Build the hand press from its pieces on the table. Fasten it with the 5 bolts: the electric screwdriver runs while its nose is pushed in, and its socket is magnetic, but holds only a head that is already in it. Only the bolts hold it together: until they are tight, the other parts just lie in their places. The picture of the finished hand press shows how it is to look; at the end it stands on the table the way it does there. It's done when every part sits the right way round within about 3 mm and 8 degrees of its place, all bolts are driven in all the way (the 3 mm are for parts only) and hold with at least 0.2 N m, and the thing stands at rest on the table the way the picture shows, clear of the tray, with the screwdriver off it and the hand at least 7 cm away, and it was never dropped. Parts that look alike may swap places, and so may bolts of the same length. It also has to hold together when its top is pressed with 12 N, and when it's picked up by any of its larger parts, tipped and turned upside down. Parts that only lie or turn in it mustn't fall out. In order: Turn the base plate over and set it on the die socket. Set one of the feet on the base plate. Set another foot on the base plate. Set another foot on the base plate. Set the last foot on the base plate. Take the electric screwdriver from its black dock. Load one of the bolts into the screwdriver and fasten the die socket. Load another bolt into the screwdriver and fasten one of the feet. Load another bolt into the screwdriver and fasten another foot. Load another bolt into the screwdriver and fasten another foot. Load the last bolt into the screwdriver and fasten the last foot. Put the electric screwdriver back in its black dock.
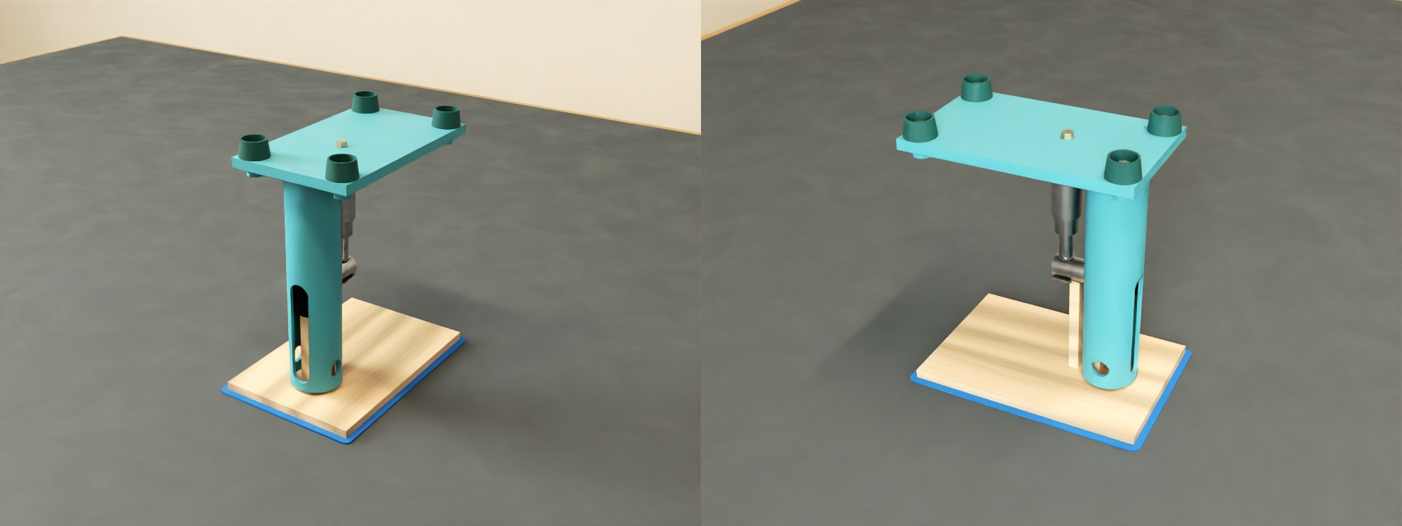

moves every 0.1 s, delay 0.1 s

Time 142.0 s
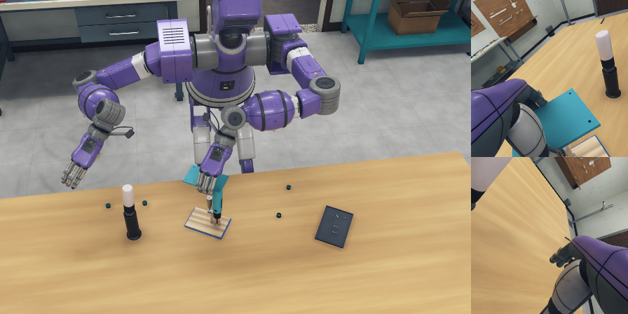C546 R391790515459591511467497406096t515488623i521605625m504606625r487606622e384770596 L489786503488599501538504593049t515487623i521420625m504427624r487424621e576735548

L500503500
L500504500
L500503500
L501505500
L501507500
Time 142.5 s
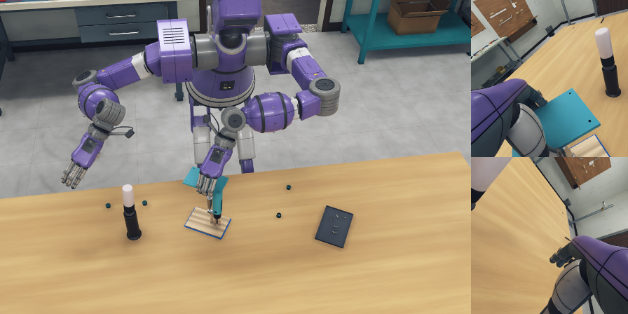C546 R391790515459591511467497406096t515488623i521605625m504606625r487606622e384770596 L489787503488599501538504593048t515486623i521420625m504427624r487424621e576736548

L501509500i500522497
L501507500
L501507500
L500506500t501462491
L500506500
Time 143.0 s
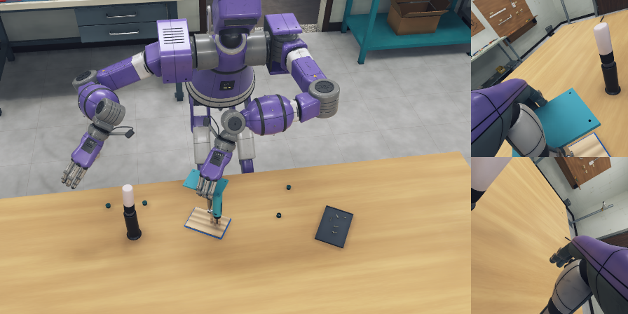C546 R391790515460591511467497406096t515488623i521605625m504606625r487606622e384770596 L489790503488599501538504593048t515486623i521420625m504427624r487424621e576738548

L501506500
L501507500
L501507500
L501508500
L501508499
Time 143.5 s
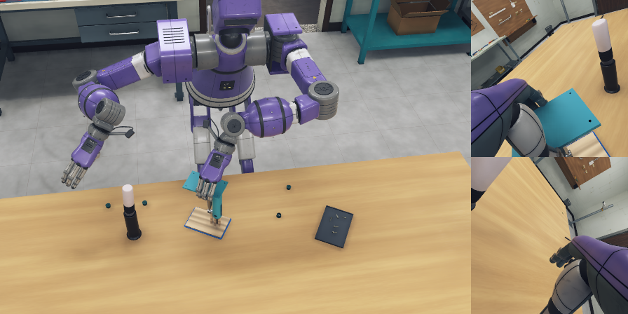C546 R391790515460591511467497406096t515488623i521605625m504606625r487606622e384770596 L488793503488599500538504593048t515486623i521420625m504427624r488424621e576740548

L501508499e500501500
L501509500
L501508500500500500500
L500507501
L500503500
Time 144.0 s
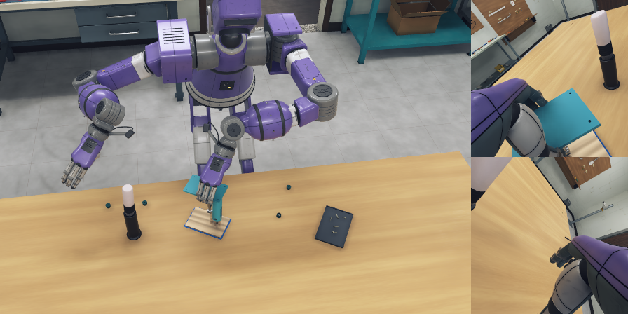C546 R391790515459591511467497406096t515488623i521605625m504606625r487606622e384770596 L489797503489599501538503593048t515486623i521420625m504427624r487424621e576742548

L500502500
L500503500500500499500
L499504500
L499504500
L499503500
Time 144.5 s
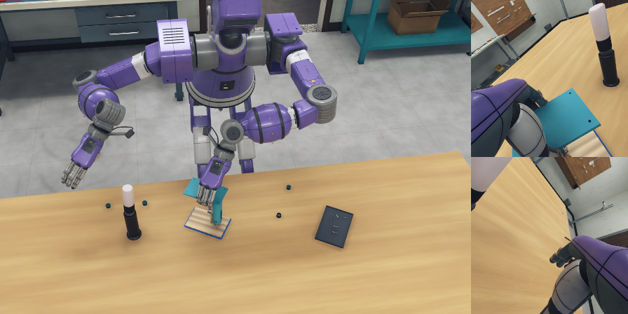C546 R391790515459591511467497406096t515488623i521605625m504606625r487606622e384770596 L488800503489599501538503592048t515486623i521420625m504427624r487424621e575743548

L500503501
L500503501
L500503500
L500504500
L500504501
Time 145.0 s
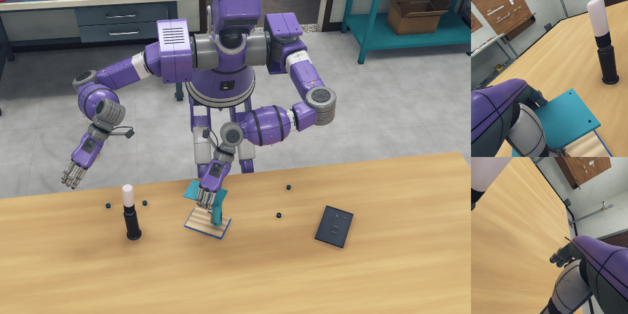C546 R391790515459591511467497406096t515488623i521605625m504606625r487606622e384770596 L488803503489599501538503593048t515486623i521420625m504427624r487424621e575745548

L500504501
L500504501
L500503500
L500502500
L500503500
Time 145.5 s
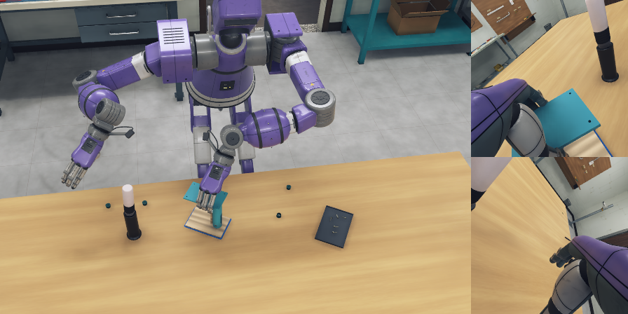C546 R391790515459591511467497406096t515488623i521605625m504606625r487606622e384770596 L488806503489599501538504592048t515486623i521420625m504427624r487424621e575747548

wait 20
Lt501469494i499518498m501510498r500504499
Lt500488499i500507500m500504500r500502500
Lt500501500i500500501m499500500r500499500
Li500499500m500499500r500499500
L500503501t500501500i500499500m500498500r500498500
Li500499500m500498500r500497500
Lt500503500i500496500m500494500r500494500
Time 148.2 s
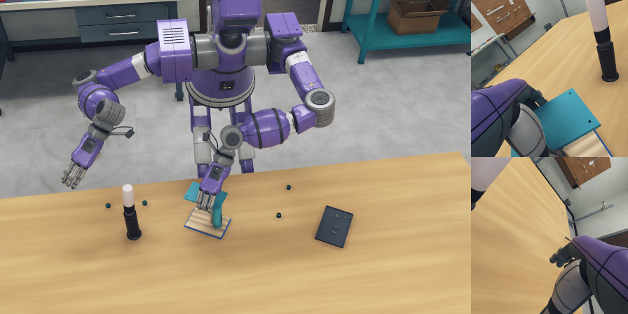C546 R391790515459591511467497406096t515488623i521605625m504606625r487606622e384770596 L488806503489599501538504593053t515489623i521417625m504426625r487422621e575747548

Lt500510501i500490500m500485500r500488501
Lt500515501i500483500m500481501r500484501
Lt500516500i500483499m500480500r500482501
Lt500513499i500489499m500483500r500486500
hold
